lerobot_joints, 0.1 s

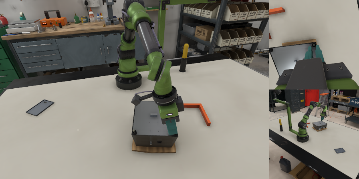R joints -2 38 -2 78 -3 71 -104, 521 52 121, 8 23 -97, 97 -24 2, 14. Camera 825 -128 505, -82 16 -56, 22 97 -4
{"j1.pos": -1.8, "j2.pos": 38.1, "j3.pos": -2.3, "j4.pos": 77.8, "j5.pos": -3.2, "j6.pos": 71.5, "j7.pos": -103.7, "grip.pos": 15}

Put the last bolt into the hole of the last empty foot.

{"j1.pos": -1.3, "j2.pos": 33.5, "j3.pos": -4.2, "j4.pos": 83.1, "j5.pos": -3.1, "j6.pos": 70.2, "j7.pos": -100.0, "grip.pos": 34}
